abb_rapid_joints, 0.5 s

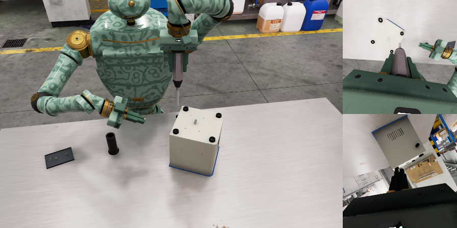R joints 69 32 -54 109 -104 61 -23, 501 33 981, 7 91 -41, -93 21 29, 2. L joints 153 23 -113 71 -97 134 -11, 511 168 1212, -1 0 -100, -9 -100 0, 33. Torso joints 226. Base. Camera 1255 89 1667, -75 6 -66, 8 100 0
T_ROB_R: MoveAbsJ [69.4,31.6,-54.0,109.3,-104.4,60.6,-23.3], vmax, fine, tool0;
T_ROB_R: g_MoveTo 1.8;
T_ROB_L: MoveAbsJ [153.5,23.5,-112.7,70.8,-96.6,133.6,-10.6], vmax, fine, tool0;
T_ROB_L: g_MoveTo 33.4;
Set_torso [226.3];
Set_base [0.0,0.0,0.0];

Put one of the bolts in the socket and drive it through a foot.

T_ROB_R: MoveAbsJ [65.6,14.1,-53.4,99.6,-103.0,44.3,-41.2], vmax, fine, tool0;
T_ROB_R: g_MoveTo 0.3;
T_ROB_L: MoveAbsJ [153.6,23.4,-112.7,70.7,-96.6,133.8,-10.8], vmax, fine, tool0;
T_ROB_L: g_MoveTo 23.5;
